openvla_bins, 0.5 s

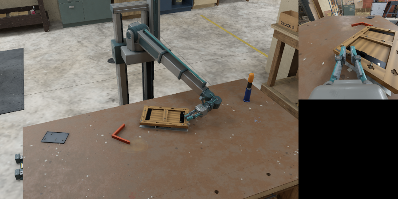R 247 116 1856, -85 42 -31, -50 -49 71, 13. Base. Camera 1209, -2 -83 -56

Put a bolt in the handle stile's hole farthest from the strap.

128 114 118 128 128 128 35 128 128 128
